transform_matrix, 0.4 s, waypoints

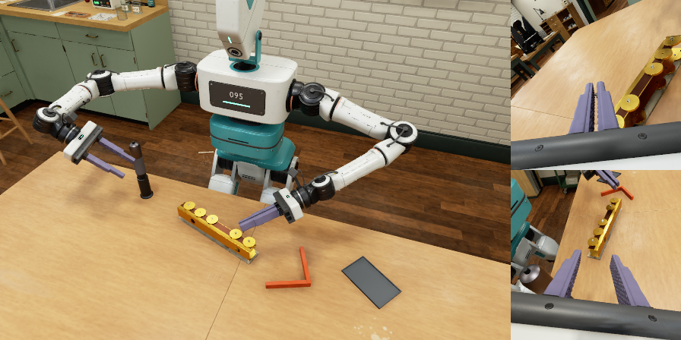R 459 -251 215, -15 81 -56, 97 0 -26, 50. L 488 160 138, 59 -74 -31, -80 -49 -36, 6. Base. Camera 1102 401 895, -73 -25 -64, -34 94 2
right matrix: 0.212 0.965 -0.152 0.459 0.580 0.001 0.815 -0.251 0.786 -0.261 -0.560 0.215; gripper: 0.050
left matrix: -0.117 -0.796 0.594 0.488 -0.459 -0.487 -0.743 0.160 0.881 -0.359 -0.308 0.138; gripper: 0.006
base: 0.000 0.000 0.000

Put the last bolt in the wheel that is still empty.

right matrix: 0.214 0.965 -0.153 0.459 0.582 0.000 0.813 -0.251 0.785 -0.263 -0.561 0.215
left matrix: 0.037 -0.808 0.588 0.437 -0.218 -0.580 -0.785 0.014 0.975 -0.099 -0.198 0.118; gripper: 0.000
